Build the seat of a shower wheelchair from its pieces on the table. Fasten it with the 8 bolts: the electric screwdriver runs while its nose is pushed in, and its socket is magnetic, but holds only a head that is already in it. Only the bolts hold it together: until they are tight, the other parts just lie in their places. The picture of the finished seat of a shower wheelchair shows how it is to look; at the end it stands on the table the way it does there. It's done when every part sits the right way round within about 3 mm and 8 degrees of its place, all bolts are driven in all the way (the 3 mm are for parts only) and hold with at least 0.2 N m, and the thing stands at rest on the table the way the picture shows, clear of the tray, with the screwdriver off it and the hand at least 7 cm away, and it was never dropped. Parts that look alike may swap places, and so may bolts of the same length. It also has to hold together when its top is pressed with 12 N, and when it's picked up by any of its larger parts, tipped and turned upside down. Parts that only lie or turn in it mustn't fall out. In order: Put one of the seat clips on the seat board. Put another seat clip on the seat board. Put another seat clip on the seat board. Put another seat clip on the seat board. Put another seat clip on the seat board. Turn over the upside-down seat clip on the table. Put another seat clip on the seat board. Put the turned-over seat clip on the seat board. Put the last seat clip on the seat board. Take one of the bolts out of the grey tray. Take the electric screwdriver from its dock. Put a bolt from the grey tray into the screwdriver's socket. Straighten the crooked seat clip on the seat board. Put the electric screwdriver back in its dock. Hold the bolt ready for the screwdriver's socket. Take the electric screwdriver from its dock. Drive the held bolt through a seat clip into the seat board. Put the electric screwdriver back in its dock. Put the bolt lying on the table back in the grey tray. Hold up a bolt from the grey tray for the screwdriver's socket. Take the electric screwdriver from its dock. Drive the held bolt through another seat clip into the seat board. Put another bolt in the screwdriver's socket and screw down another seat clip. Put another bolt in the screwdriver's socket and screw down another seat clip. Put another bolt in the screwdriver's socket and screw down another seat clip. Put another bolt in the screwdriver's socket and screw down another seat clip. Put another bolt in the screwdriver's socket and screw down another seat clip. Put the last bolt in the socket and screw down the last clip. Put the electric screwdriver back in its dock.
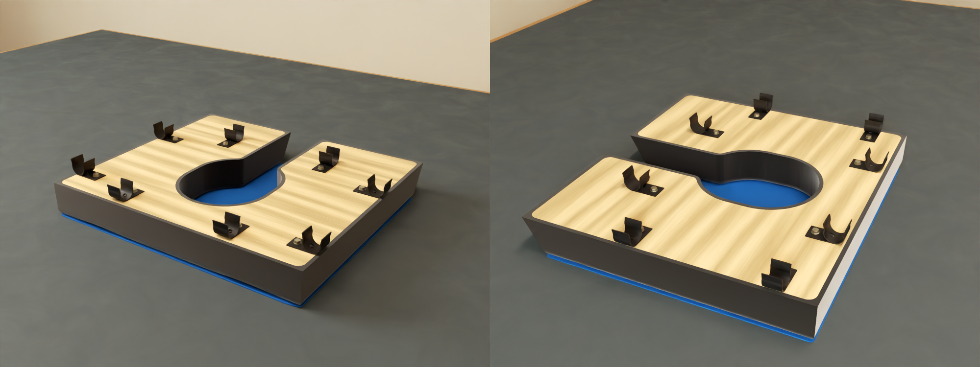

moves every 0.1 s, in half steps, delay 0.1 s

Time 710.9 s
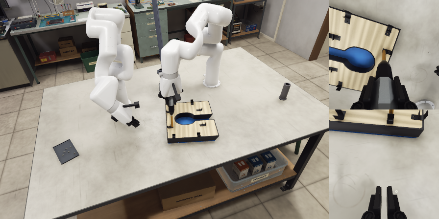C540 R446710474557582508513500401008e423591549 L496677476499600501405499469029e556600563

L500510500
L500510502
hold
hold
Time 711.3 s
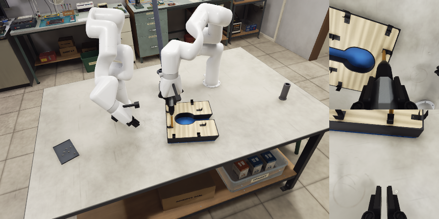C540 R446710474557582508513500401008e423591549 L495678476499600501405499469029e555600563

hold
hold
hold
hold
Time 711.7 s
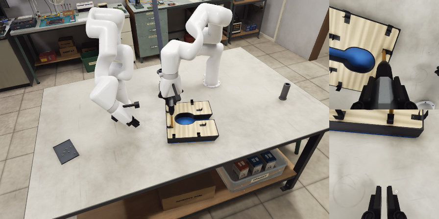C540 R446710474557582508513500401008e423591549 L495678476499600501405499469029e555600563

L500510502
hold
hold
L500506502
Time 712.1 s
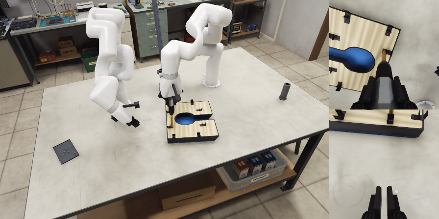C540 R446710474557582508513500401008e423591549 L495678476499600501405499469029e555600563

L500504502
hold
L500504500
L500502500
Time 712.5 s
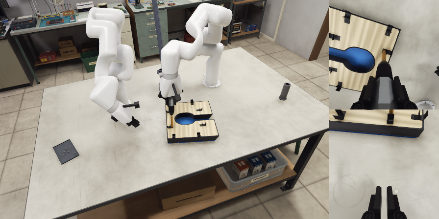C540 R446710474557582508513500401008e423591549 L495678476499600501405499469029e555600563

hold
hold
hold
hold
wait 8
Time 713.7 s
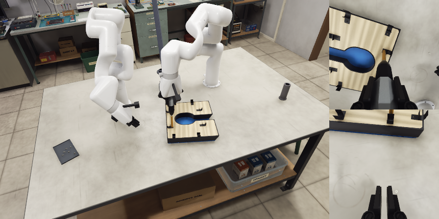C540 R446710474557582508513500401008e423591549 L495678476499600501405499469029e555600563

hold
hold
hold
hold
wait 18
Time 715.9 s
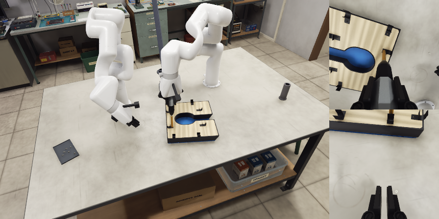C540 R446710474557582508513500401008e423591549 L495678476499600501405499469029e555600563

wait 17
R502502498500500502506 L500506500
R505506497499500506500 L502508500
R509510495498500514500
R511514491497500524500 L502508502
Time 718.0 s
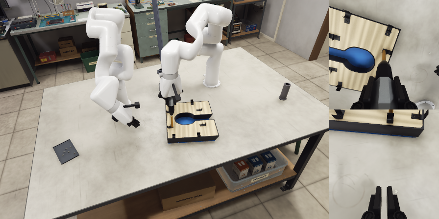C540 R447711474555583508513500401010e424591549 L496678476499600501405499469029e555600563

R515518490496500532500e519504511
R516520488495500538500 L502510500
R516520486495500540500
R516520484493502537500
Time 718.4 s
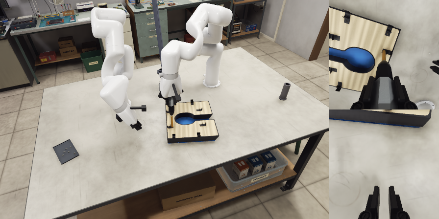C540 R450715472534594506513501401014e426592550 L496678476499600501405499469029e555600562

R518520484493502537500 L500508502
R514520486495500538500
R514522488495500534500
R509528491495500524500
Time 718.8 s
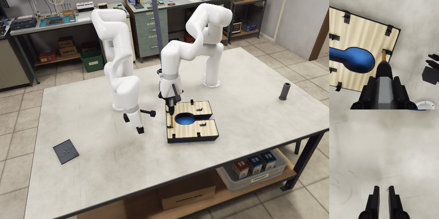C540 R453719468509600502513501401014e427592544 L495678476499600501405499469029e555600563

R507532495496500516500
R503530494
R502522498 L500510500
hold
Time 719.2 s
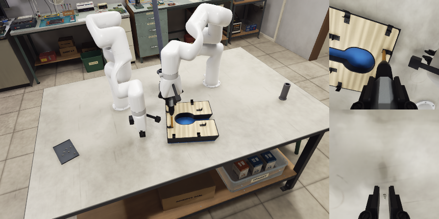C540 R454725467499600500512500401014e419592532 L495678476499600501405499469029e555600563

R500504500 L500510502
hold
hold
hold
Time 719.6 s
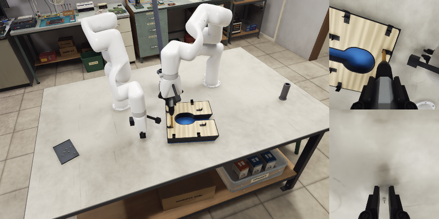C540 R454726467499600500512500401014e418592531 L495679476499600501405499469029e555600562

hold
hold
hold
hold
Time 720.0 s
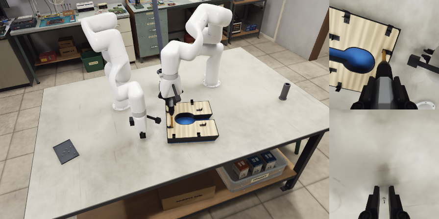C540 R454726467499600500512500401014e418592531 L495679476499600501405499469029e555600562

hold
hold
hold
L502508500
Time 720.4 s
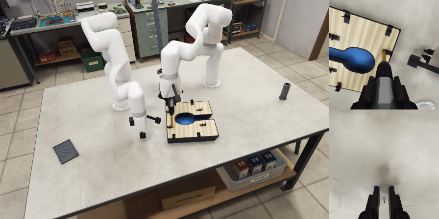C540 R454726467499600500512500401014e418592531 L495679476499600501405499468029e555600563

hold
hold
hold
hold
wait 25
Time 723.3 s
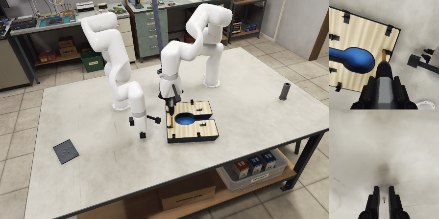C540 R454726467499600500512500401014e418592531 L496679476499600501405499469029e555600562

hold
hold
hold
hold
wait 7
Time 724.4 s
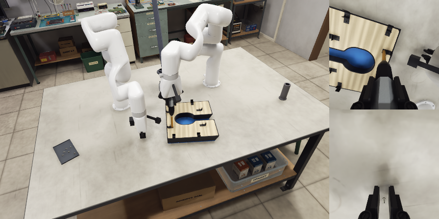C540 R454726467499600500512500401014e418592531 L496679476499600501405499469029e555600562

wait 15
R500500500500500500486
hold
hold
hold
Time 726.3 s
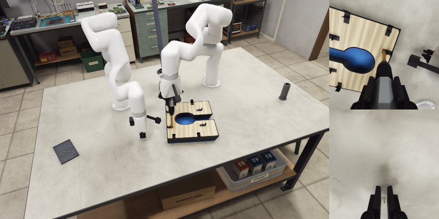C540 R454726467499600500512500401000e418592531 L496679476499600501405499469029e555600562

hold
hold
R500502500
R498504500
